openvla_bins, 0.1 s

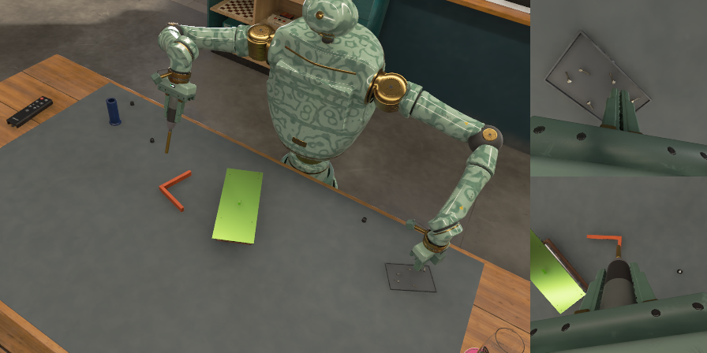R -295 -194 1388, -25 84 49, -85 -43 31, 33. L 485 284 1375, -11 69 72, 85 -31 42, 2. Base. Camera 1930, 9 -69 -71

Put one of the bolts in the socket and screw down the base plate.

128 128 128 128 128 128 54 113 121 127 137 105 109 0 128 128 128
